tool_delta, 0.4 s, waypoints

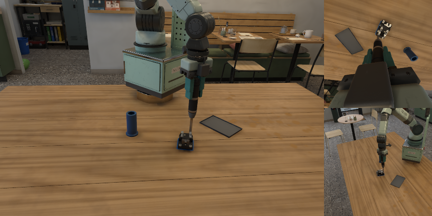R 118 318 740, 0 100 0, -87 0 -50, 31. Camera 508, 1 45 89, 100 -3 0

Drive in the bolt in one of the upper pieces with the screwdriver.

R500500503500500500469
